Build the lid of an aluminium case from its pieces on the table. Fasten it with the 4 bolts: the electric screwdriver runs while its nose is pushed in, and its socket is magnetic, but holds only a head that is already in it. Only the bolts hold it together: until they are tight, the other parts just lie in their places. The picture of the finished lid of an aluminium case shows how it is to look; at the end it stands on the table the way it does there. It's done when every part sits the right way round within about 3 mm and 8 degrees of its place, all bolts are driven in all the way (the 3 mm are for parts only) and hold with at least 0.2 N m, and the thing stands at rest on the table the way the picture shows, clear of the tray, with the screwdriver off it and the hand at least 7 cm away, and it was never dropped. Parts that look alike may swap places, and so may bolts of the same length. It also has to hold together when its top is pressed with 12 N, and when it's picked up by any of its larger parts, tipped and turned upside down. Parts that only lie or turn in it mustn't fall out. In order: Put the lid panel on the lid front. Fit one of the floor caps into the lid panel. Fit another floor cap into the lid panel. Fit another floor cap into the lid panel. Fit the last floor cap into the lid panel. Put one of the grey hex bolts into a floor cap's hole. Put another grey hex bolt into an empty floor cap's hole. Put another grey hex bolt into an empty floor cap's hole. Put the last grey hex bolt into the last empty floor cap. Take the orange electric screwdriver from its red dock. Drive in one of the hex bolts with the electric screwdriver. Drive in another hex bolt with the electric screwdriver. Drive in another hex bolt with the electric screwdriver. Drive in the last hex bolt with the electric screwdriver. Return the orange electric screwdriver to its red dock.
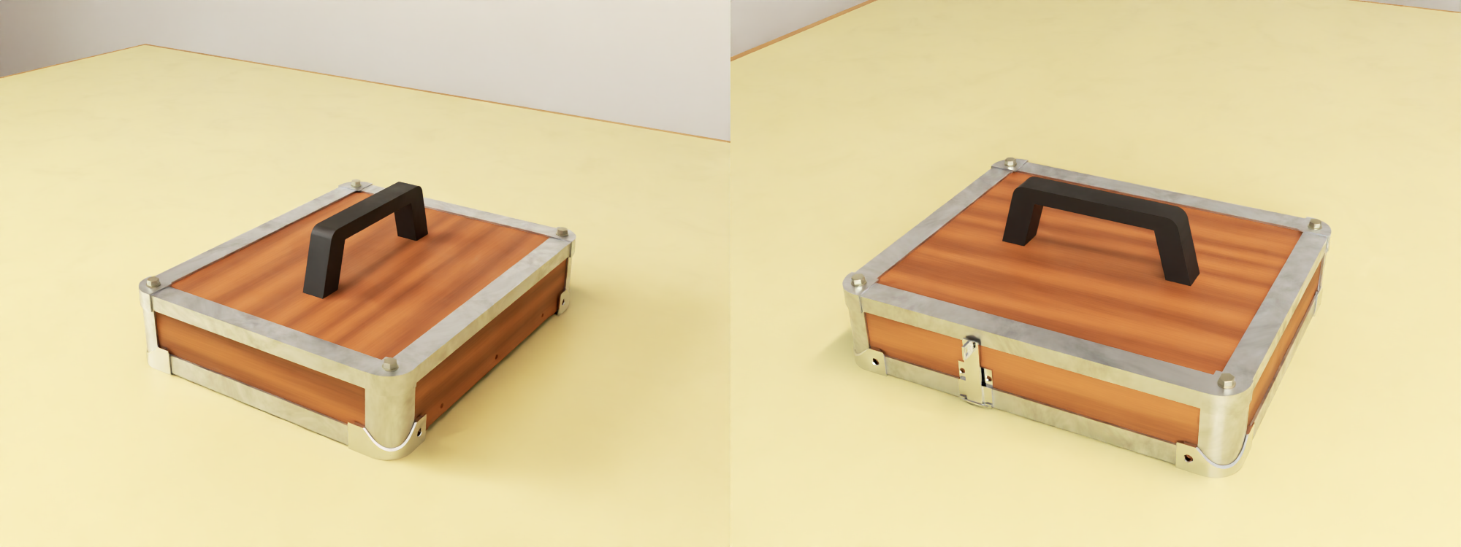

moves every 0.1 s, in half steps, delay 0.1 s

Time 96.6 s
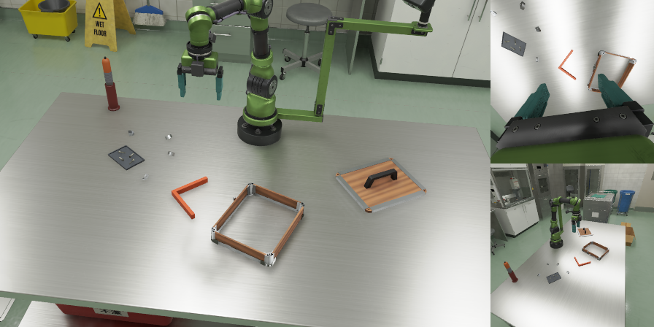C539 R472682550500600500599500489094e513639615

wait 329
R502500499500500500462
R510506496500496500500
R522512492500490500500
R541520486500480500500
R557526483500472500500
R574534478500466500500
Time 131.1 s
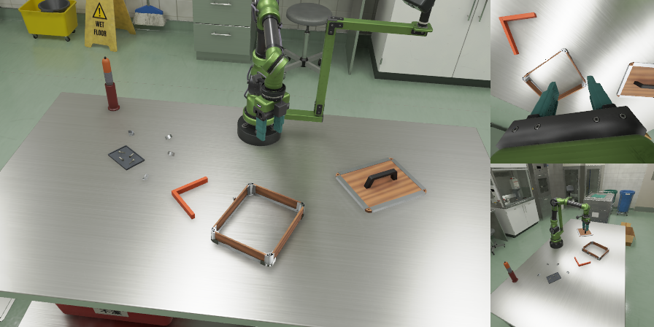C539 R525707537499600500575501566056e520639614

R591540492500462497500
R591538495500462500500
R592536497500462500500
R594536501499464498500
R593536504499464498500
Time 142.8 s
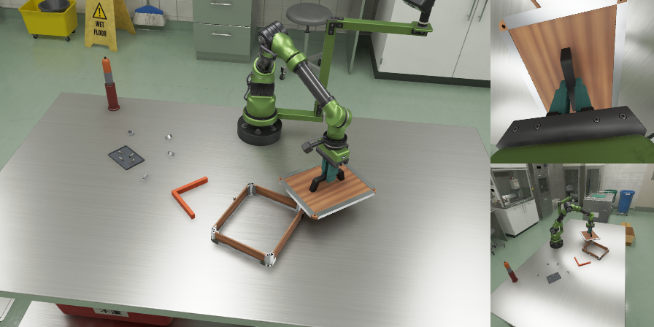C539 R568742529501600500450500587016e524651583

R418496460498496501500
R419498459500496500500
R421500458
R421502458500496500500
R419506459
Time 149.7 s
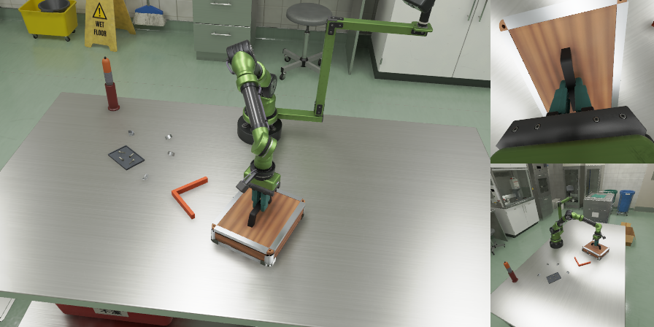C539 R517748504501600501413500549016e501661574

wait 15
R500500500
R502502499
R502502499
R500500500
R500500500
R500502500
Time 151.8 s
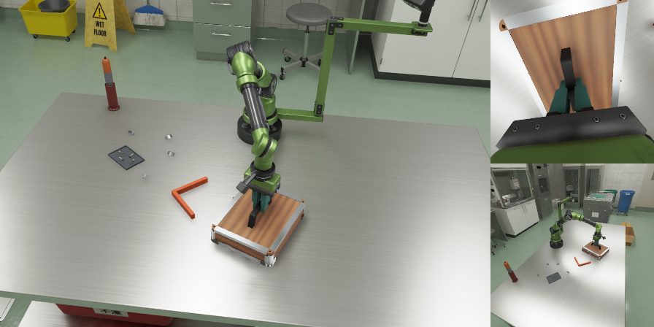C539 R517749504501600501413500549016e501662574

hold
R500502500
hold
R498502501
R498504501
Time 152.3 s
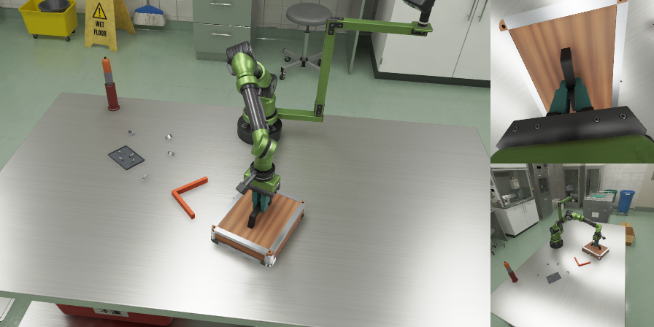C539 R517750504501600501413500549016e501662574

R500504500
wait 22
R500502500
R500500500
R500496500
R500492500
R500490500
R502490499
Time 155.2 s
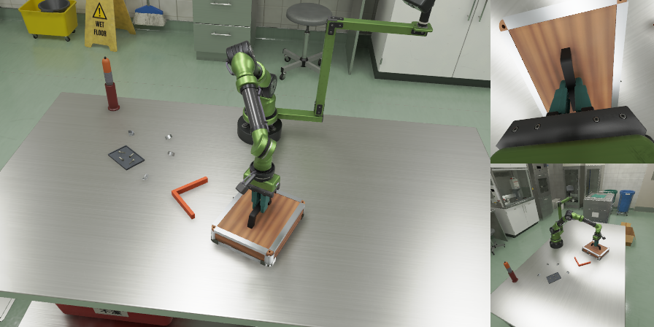C539 R517750504501600501413500549016e501662574

hold
hold
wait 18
R498500501
R498502501
R500502500
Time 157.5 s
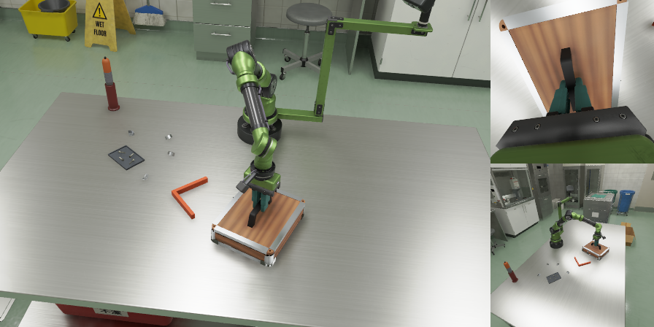C539 R517749504501600501413500549016e501661574

hold
R500500500
R500502500
hold
R500500500
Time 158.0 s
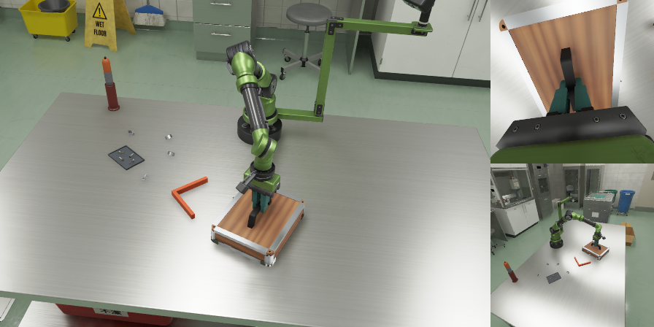C539 R517750504501600500413500549016e501662574

R500502500
hold
R502502499
R502502499
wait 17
R502504499500500500521
hold
hold
hold
R501504502
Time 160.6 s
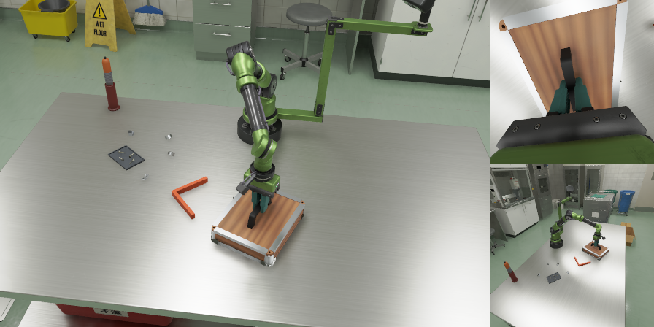C539 R517750504500600501413500549021e501662574

hold
R498498501
R500492500
R500482500
R500472500
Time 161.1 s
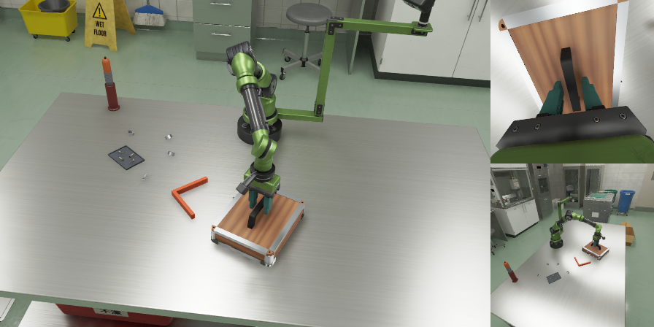C539 R517750504500600501413500549037e501662574

R499468498
R500472500
R500478500
hold
R500496500
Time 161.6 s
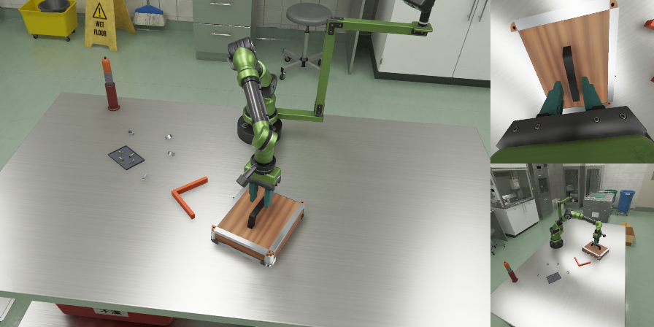C539 R517743504500600501413500549037e502660576

hold
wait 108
R494500502501502502512
R484502509501506504500
R472502516502514506500
R457504527505522512500e492492512
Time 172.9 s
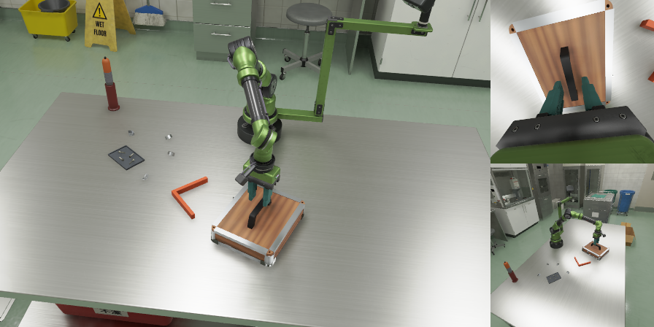C539 R516742505499600501414498550037e502659576

R441502535506528516500
R425498541506534519500
R416498546506538522500
R413498549505540524500
R414498548504538523500
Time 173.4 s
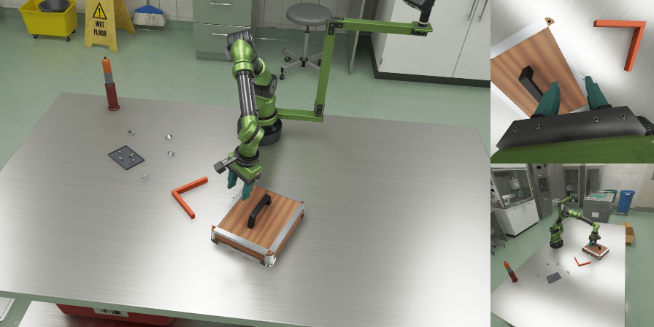C539 R498743515485599508432484572049e501655582

R415498545503538524500
R415500545501538526500
R416500546500538527500
R415500545498536528500
R415498545496536530500
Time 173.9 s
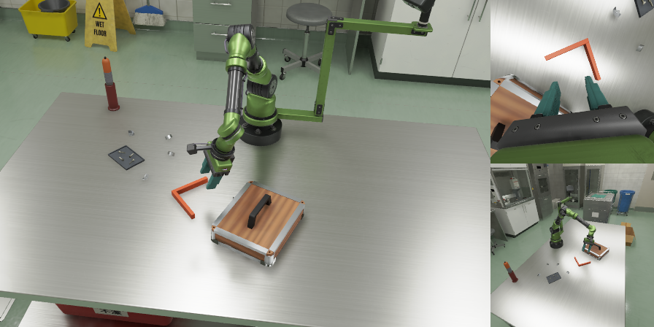C539 R475742528467593518468471590049e501652586

R416498546494534529500
R419500547494534529500
R419504547492534531500
R419512547492532531500
R420522545491528529500
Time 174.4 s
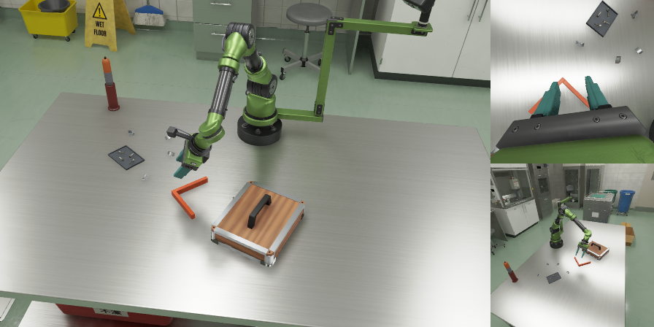C539 R452743541450583527508474596049e500652587

R425532544490526528500
R428542542490526528500e472524480
R432552538490524528500
R441554533490520525500
R451552526490516519500
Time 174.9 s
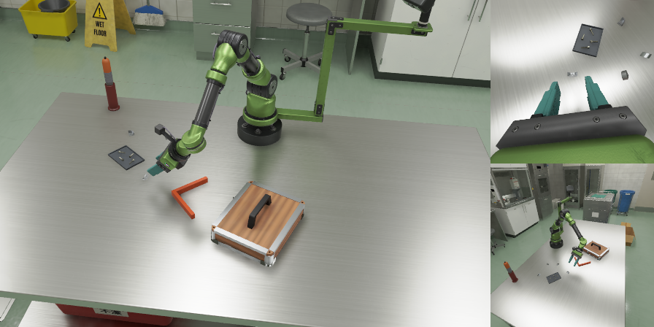C539 R431753552438571534537489592049e494658582

R463542519492512515500
R475530514494506511500
R488516508497502505500
R495506504500502503500
hold
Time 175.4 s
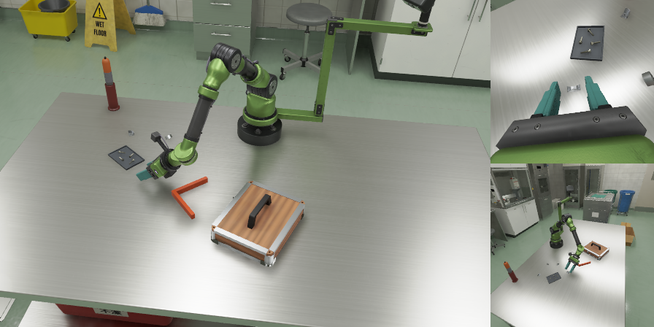C539 R422763557433565536547500588049e490665576

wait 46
R500500500500500500496
R500502500
R500506500
R499510498500500500506
R497512500
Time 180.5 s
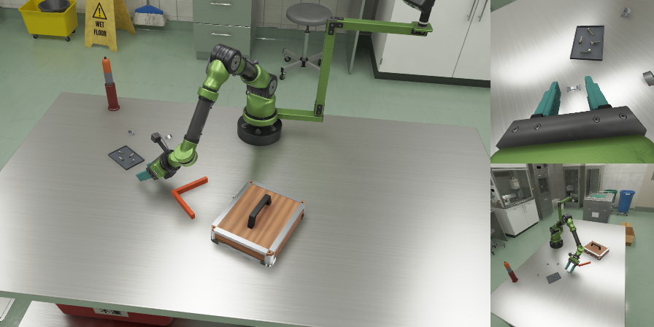C539 R422763557433564536547500588049e489666576

R498512501
R498514501
R500512500
R500506500
hold
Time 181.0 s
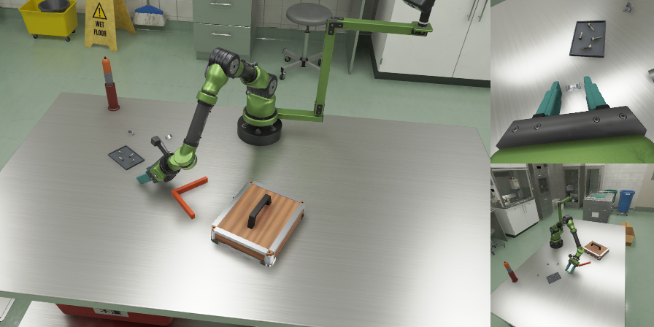C539 R421767557433564536547500588045e489668574

R500500500500500500478
hold
hold
hold
hold
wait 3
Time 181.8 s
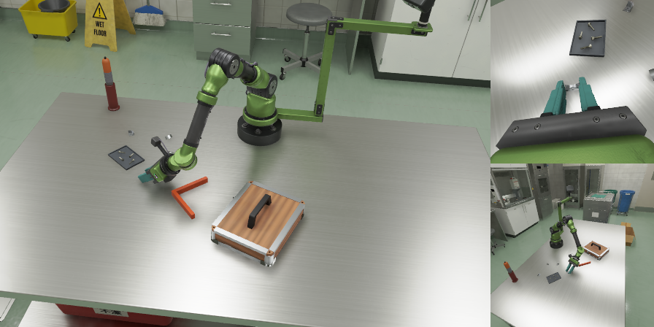C539 R421767557433564536547500588027e489668574

hold
R500500500500500500494
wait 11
R500498500
R503492500499500498500
R511484498499500493500
R523472493498498486500
R538462488496496474500
R557456483494494463500
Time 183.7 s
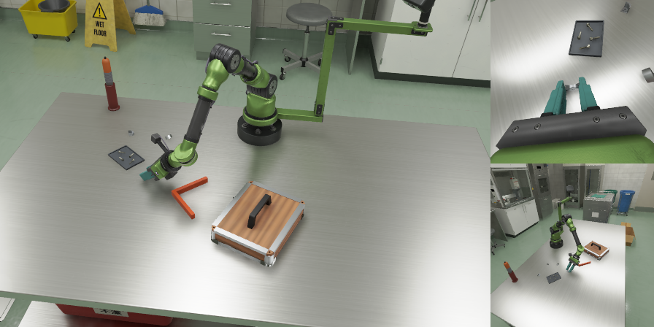C539 R424763557436568535547498588027e489664577

R571460478491492453500
R583470473488492447500
R587482469488490444500
R587492467487488442500
R587498467484488442500
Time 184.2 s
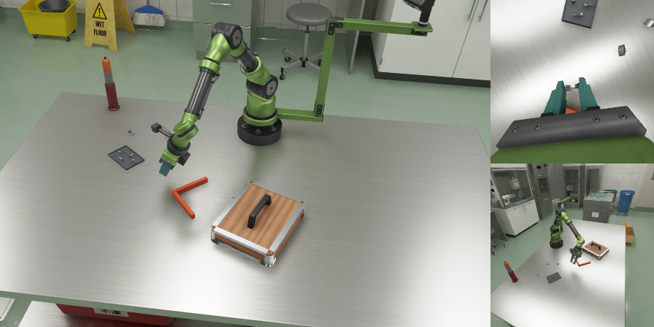C539 R444754550469592524536488592027e490654591

R586502468481486442500
R586506468480486443500e458512525
R587516469478488445500
R584528472478488447500e457526505
R576538474478490450500e458534494
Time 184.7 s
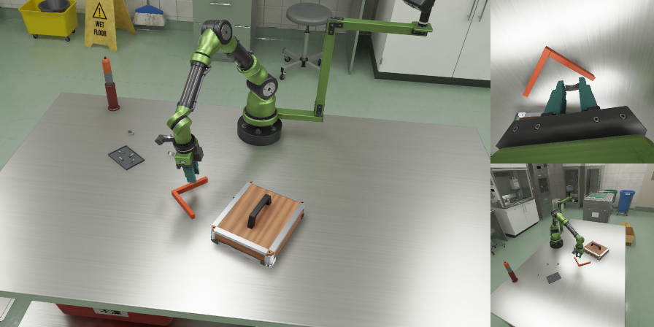C539 R467755542518598507517490598027e481655598

R564542476482492458500e460538487
R548542482485494468500
R532536488489496481500e472532490
R518526493494498490500
R506518498
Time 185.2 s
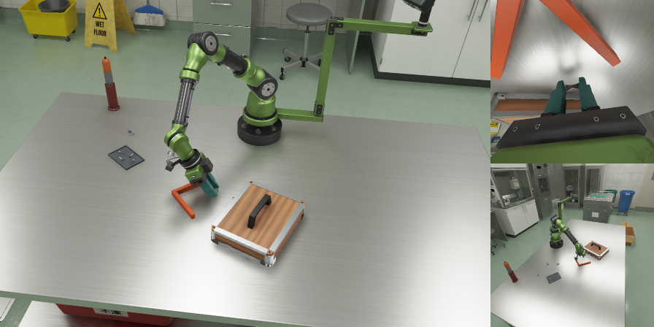C539 R483765536550586495508501600027e471664595

R502510499
R500506500
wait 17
R498502501500500500517
hold
hold
hold
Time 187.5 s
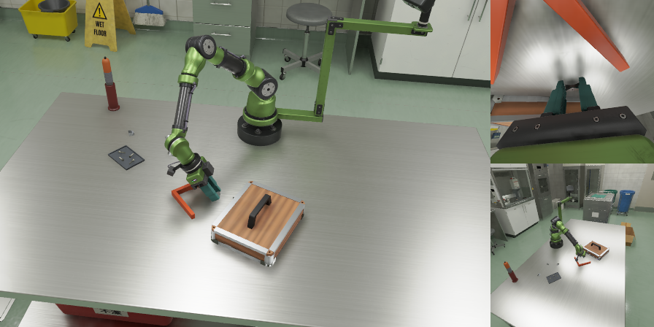C539 R484768536552585494508502600027e470666594

hold
hold
hold
R501496502
R501492502502502499500
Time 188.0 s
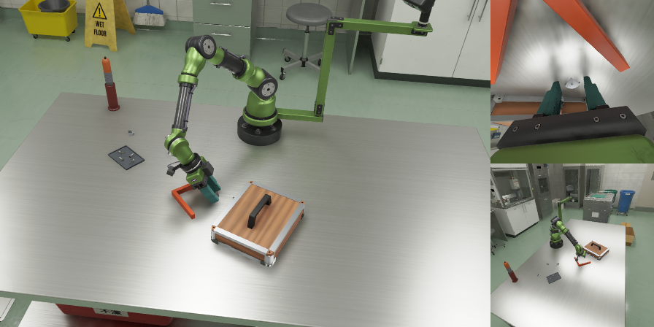C539 R483768536552586494508502600044e470666594

R501486502504508499500
R500486503509516498500
R501488502516526497500
R500490500523534496500
R500494500529542494500
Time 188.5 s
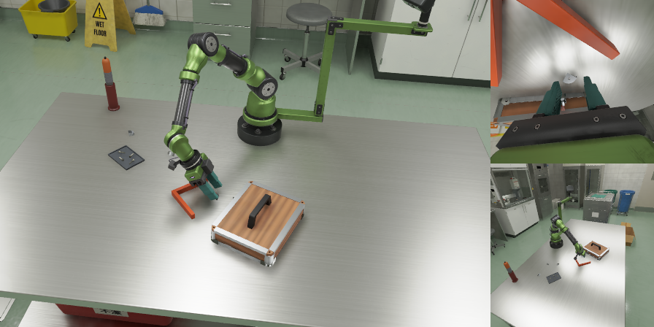C539 R484764536552585494523492597044e472664595

R500498500532546494500
R500500500532548494500
R500500500532548494500
R500498500533546495500
R500498500533546495500
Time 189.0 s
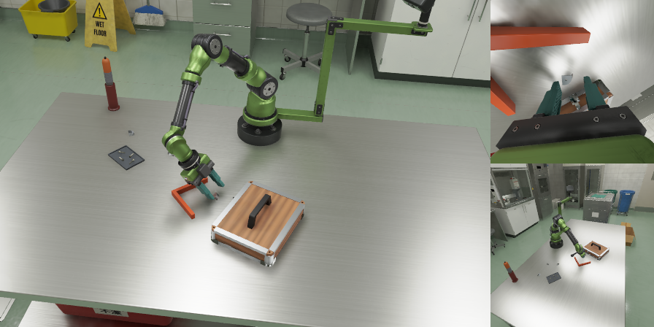C539 R484764536555583496560464571044e475663591

R500500500533548495500
R500502500533548495500
R500500500533546495500
R500500500533546495500
R501500502534546494500
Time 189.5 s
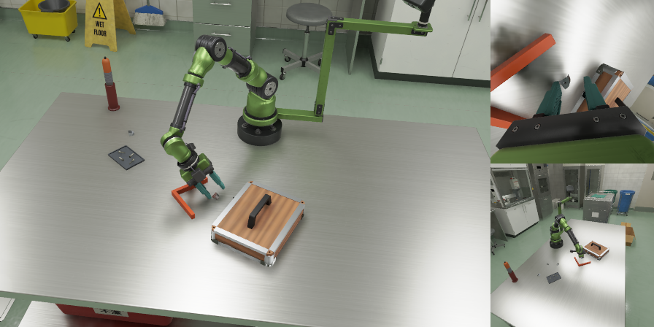C539 R483764536557582496580445524044e478663588

R500500500534546494500
R502500499534546494500
R500500500534546497500
R500500500534546497500
R500500500536544495500
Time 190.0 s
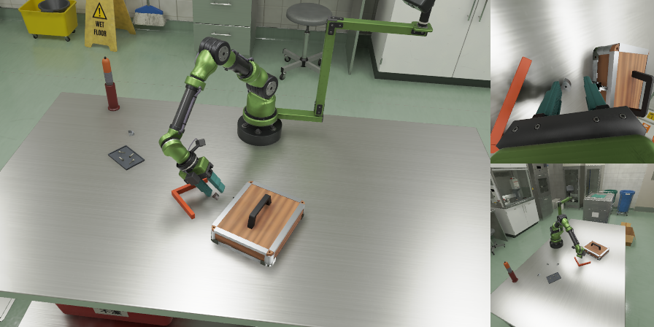C539 R484764536560580497576443470044e481664584

R500500500536544495500
R500500500536546495500
R501500502536546495500
R500500500536544495500
R500498500536544495500
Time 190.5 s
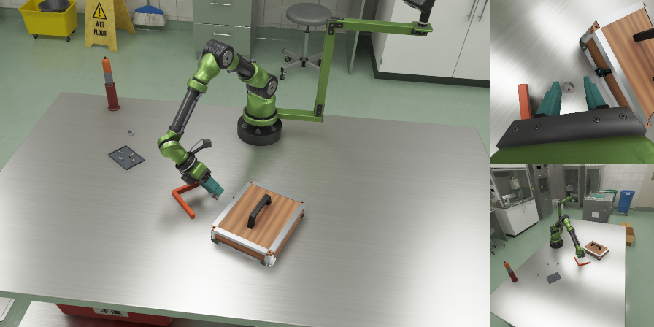C539 R484764536562578498550458424044e484664581

R498498501537544497500
R500500500539544496500
R502500499536542495500
R500500500531536497500
R499500498524528497500
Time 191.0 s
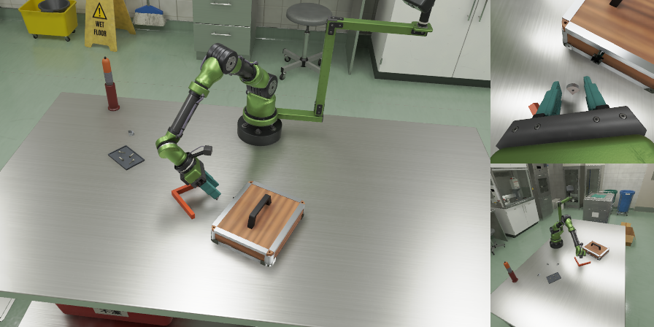C539 R484763536564577499513488402044e487666577

R499500498517520498500
R500500500510512499500
hold
hold
R500500500500500500500
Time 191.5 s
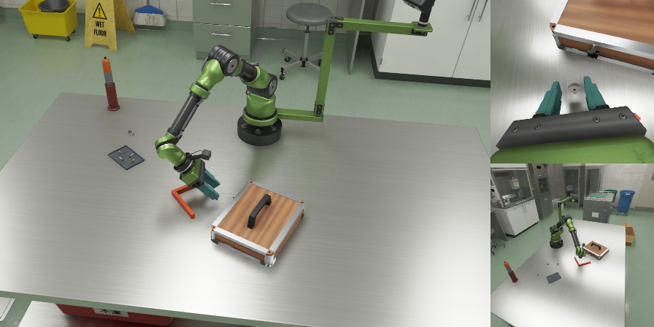C539 R483764536565576499499499400044e488667575

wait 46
R500500500500500500496
R500504500500502500500
R499508498500506500500
R499514498500508500506
R499516498500508500500
R499514498500508500500
R499512498500506500500
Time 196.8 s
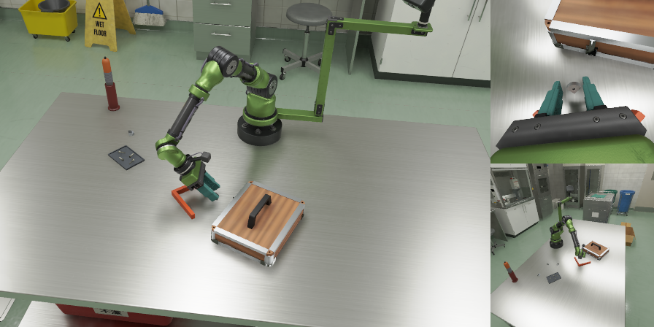C539 R483766536565576496494499400040e487668575

R500508500
R500506500
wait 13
R500504500
R500504500498500501482
hold
hold
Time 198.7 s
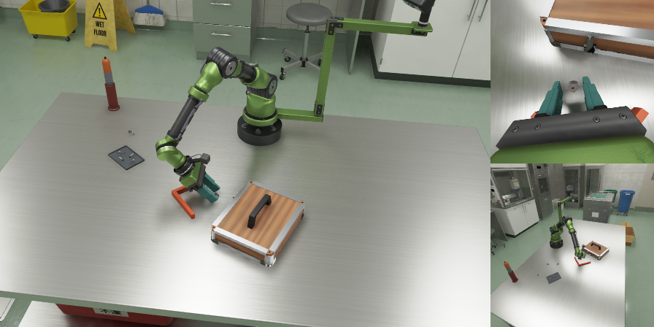C539 R483767536565576494491500400040e487668575

hold
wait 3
R502504499498500501494
hold
hold
R502502499500498500500
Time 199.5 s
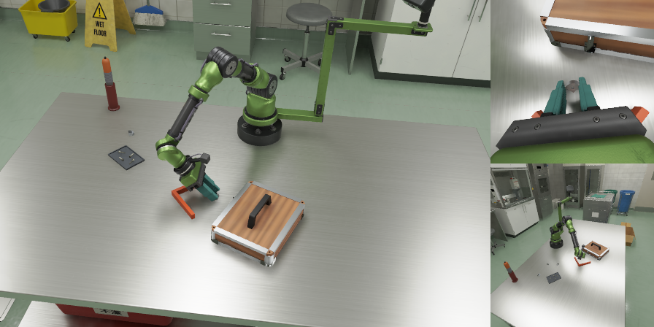C539 R483767536565576494491500400027e487668575

hold
hold
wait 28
R504500499
R506494500
R512482508500498503500
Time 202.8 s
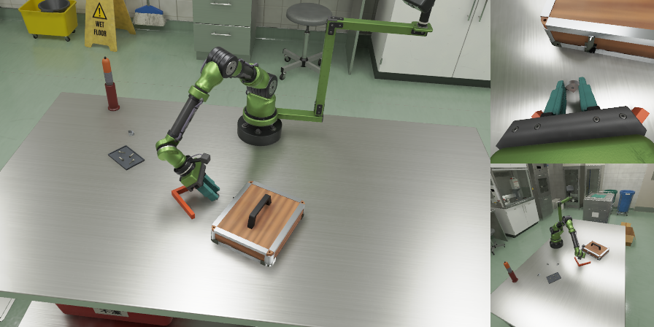C539 R483767536565576494491500400027e487668575

R523472517500498506500
R539466530497498508500
R552460542496496511500
R564460553499494514500
R572462559499492517500
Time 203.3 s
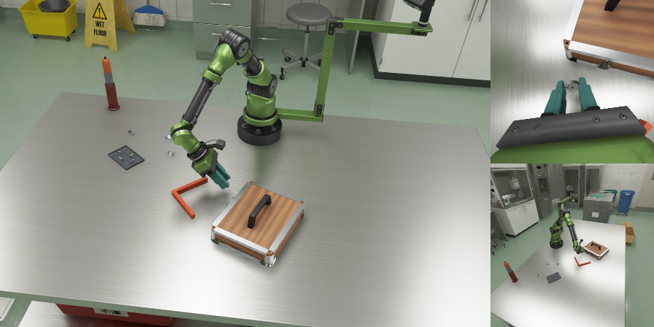C539 R493759544559581494494497400027e496657582

R578470559497490518500
R581476557497488521500
R583484544498486525500
R586494526498486528500
R584498502498486528500
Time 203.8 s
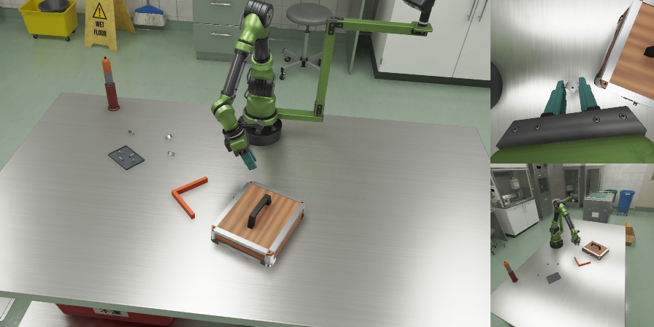C539 R515752558541591497505494400027e514642603

R578498477500486527500
R577500454500486524500
R575500437498488523500
R572500427500490521500
R571502423500490518500
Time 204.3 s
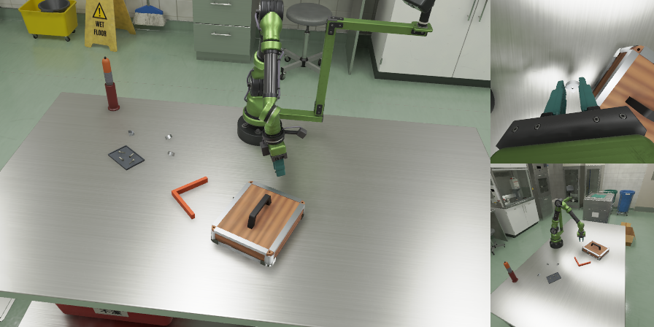C539 R535752549520598499519496402027e523641605

R569502424500492516500
R568500425501492513500
R563500429499494511500
R555500439499494511500
R542500453499496508500
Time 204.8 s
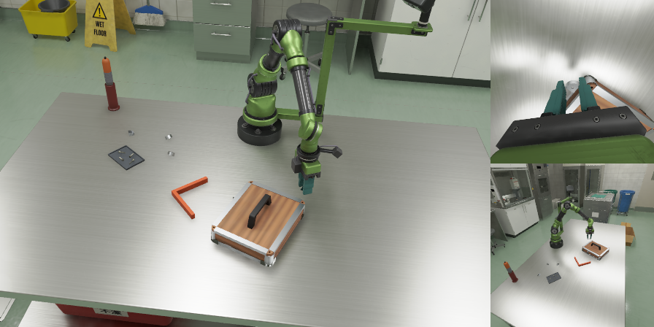C539 R555752527503600501527500404027e535649589

R528500468500496506500
R517500483
hold
hold
hold
hold
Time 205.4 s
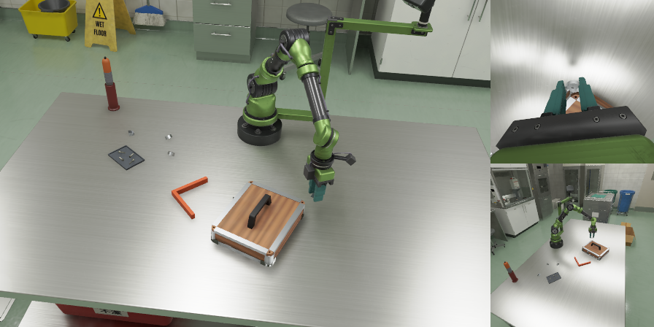C539 R561752521500600501530501404027e540654583

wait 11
R499500498
R493500498
R489502496
R482504494
R478506493
R475508493
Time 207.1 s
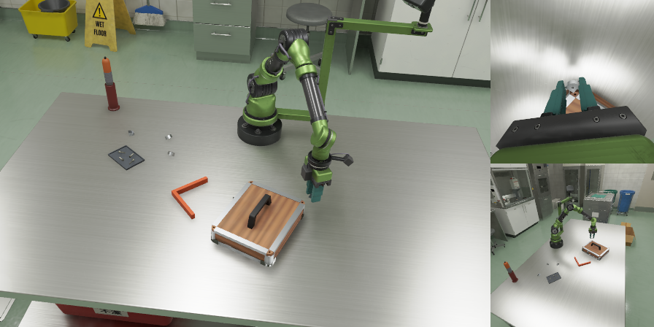C539 R558753520500600501530501404027e539654583

R475508495
R480508496
R486508496
R492508497
R494508500
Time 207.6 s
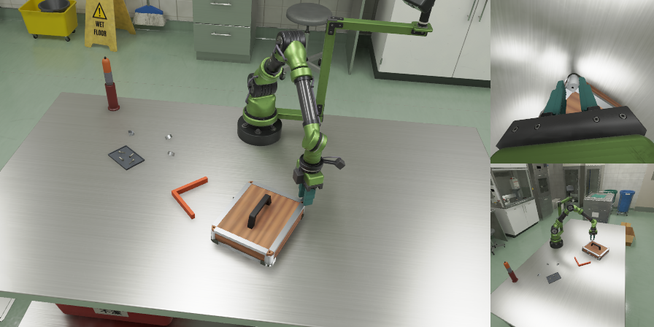C539 R552755519500600501530501405027e537654581

R497506500
R500506500
R500504500
hold
hold
